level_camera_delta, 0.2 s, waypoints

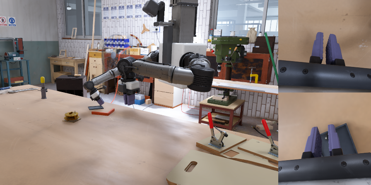R -297 519 1903, 56 83 5, 8 0 -100, 16. L -41 295 1107, 6 100 5, 69 0 -72, 10. Base. Camera 557, 0 22 98, 100 -1 0

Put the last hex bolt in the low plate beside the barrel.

R500504500500500500496 L500500500 B500500500
